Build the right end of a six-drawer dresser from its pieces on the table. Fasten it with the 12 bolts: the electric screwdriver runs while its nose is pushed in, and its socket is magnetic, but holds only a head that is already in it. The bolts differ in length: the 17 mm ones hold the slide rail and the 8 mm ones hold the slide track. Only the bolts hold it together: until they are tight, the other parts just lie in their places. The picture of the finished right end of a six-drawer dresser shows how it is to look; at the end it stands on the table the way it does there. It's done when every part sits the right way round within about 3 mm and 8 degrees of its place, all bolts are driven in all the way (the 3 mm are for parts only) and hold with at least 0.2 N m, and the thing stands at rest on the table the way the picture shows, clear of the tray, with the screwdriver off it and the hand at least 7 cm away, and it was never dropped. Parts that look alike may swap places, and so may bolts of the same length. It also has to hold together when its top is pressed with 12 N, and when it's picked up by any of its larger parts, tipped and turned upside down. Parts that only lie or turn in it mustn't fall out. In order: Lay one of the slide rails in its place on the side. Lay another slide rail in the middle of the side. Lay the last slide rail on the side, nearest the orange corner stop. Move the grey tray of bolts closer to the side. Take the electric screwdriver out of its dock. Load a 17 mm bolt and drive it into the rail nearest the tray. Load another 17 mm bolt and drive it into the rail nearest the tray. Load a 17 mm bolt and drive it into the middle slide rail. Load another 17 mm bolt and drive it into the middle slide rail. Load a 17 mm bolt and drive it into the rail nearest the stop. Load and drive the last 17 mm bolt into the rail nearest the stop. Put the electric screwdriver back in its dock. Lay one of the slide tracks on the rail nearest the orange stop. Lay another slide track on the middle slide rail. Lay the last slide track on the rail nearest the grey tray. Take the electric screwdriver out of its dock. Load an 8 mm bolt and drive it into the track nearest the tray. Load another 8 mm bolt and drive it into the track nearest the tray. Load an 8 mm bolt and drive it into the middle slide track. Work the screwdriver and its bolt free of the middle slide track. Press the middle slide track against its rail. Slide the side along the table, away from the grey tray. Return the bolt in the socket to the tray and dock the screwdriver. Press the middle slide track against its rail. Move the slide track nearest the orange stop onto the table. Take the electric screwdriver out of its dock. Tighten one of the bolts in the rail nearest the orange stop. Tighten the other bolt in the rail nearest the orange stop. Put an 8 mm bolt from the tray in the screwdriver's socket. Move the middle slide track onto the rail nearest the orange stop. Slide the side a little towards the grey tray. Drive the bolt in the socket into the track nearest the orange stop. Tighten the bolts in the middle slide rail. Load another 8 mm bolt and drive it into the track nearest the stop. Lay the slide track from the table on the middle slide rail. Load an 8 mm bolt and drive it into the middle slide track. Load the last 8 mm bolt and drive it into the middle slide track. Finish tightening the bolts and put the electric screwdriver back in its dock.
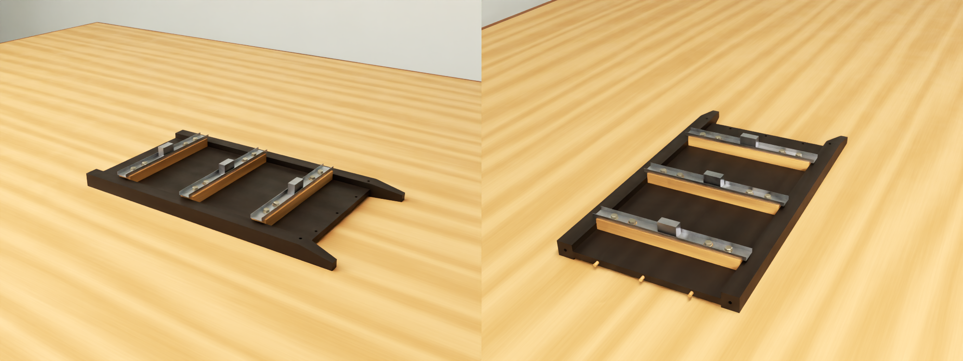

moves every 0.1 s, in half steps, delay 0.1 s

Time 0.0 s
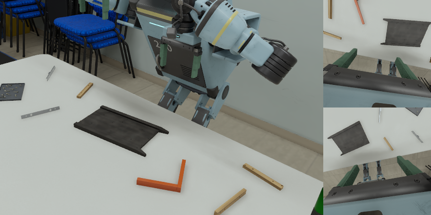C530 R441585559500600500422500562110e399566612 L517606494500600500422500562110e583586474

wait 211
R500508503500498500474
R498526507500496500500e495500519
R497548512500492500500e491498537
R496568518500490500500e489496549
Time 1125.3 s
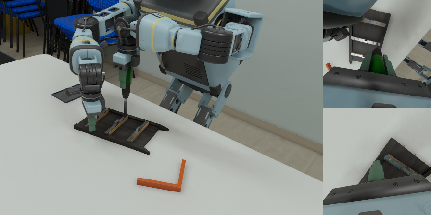C530 R447672500500600500463500593000e431606574 L474638525500600499543501590031e541581487

hold
hold
L498496497501498502500
hold
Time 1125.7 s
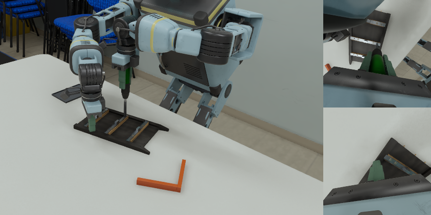C530 R447672500500600500463500593000e431606574 L474638524500600500543500590031e541582487

hold
hold
hold
hold
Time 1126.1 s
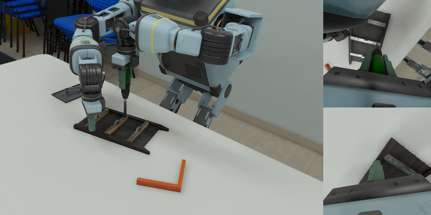C530 R447672500500600500463500593000e431606574 L474638524500600500542500591031e541582487

hold
hold
hold
hold
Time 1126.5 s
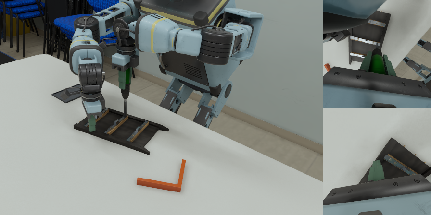C530 R447672500500600500463500593000e431606574 L474638524500600500542500591031e541582487

hold
hold
hold
hold
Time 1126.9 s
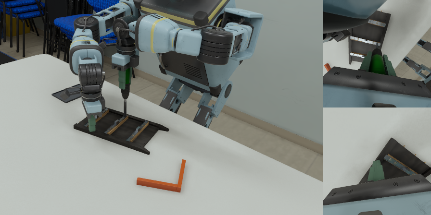C530 R447672500500600500463500593000e431606574 L474638524500600500542500591031e541582487

hold
hold
hold
hold
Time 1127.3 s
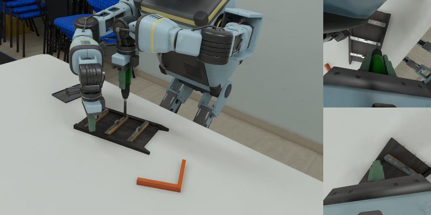C530 R447672500500600500463500593000e431606574 L474638524500600500542500591031e541582487

hold
hold
hold
hold
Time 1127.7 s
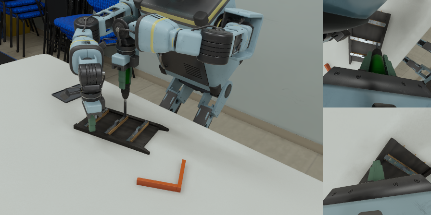C530 R447672500500600500463500593000e431606574 L474638524500600500542500591031e541582487

hold
hold
hold
hold
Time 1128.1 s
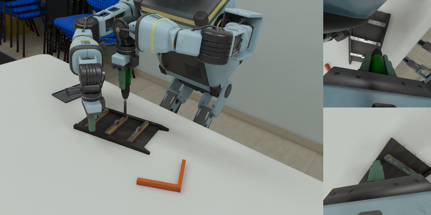C530 R447672500500600500463500593000e431606574 L474638524500600500542500591031e541582487

hold
hold
hold
hold
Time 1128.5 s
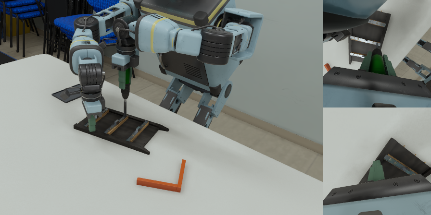C530 R447672500500600500463500593000e431606574 L474638524500600500542500591031e541582487

hold
hold
hold
hold
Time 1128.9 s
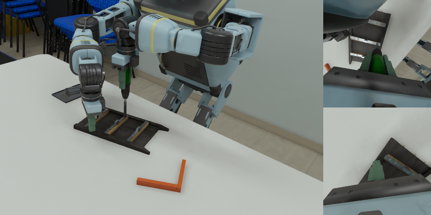C530 R447672500500600500463500593000e431606574 L474638524500600500542500591031e541582487

hold
hold
hold
hold
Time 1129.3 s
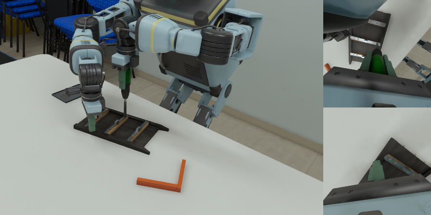C530 R447672500500600500463500593000e431606574 L474638524500600500542500591031e541582487

hold
hold
hold
hold
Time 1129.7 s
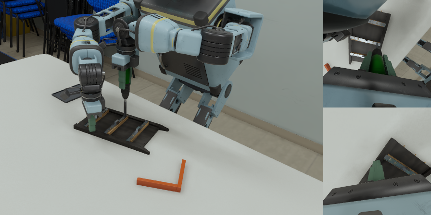C530 R447672500500600500463500593000e431606574 L474638524500600500542500591031e541582487

hold
hold
hold
hold
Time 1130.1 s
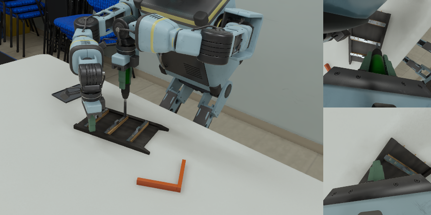C530 R447672500500600500463500593000e431606574 L474638524500600500542500591031e541582487

hold
hold
hold
hold
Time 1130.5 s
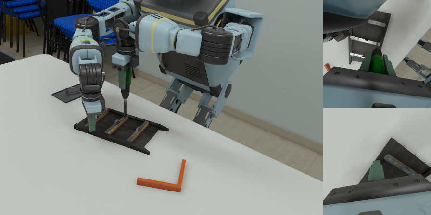C530 R447672500500600500463500593000e431606574 L474638524500600500542500591031e541582487

hold
hold
hold
hold
